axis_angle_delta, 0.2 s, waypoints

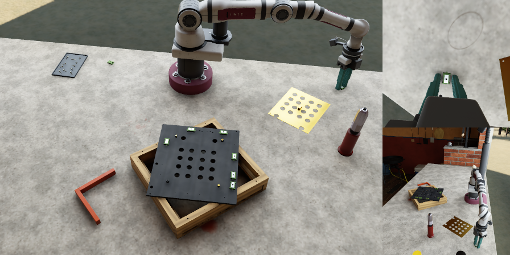R -44 580 12, 4 4 -100, 63 -78 0, 23. Camera 1135 169 966, -67 -10 -73, -15 99 0

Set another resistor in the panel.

position: 0.0 0.0 0.2; rotation: 0.98 -0.16 -0.09 0.1; gripper: 0.0
